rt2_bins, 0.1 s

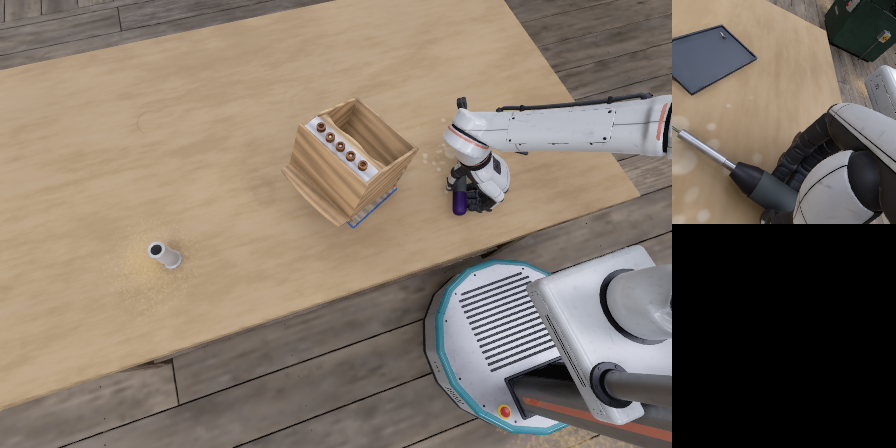R 472 229 24, 11 14 -98, -41 -90 -17, 30, tips 22 36 176, 29 88 178, 5 88 177, -17 87 173, -39 85 155. Base. Camera 198 706 838, 32 -14 -94, -32 -95 3

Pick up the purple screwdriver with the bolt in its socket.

0 128 128 132 128 128 128 227 128 128 128 128 128 128 128 128 128 128 128 128 128 128 128 128 128 128
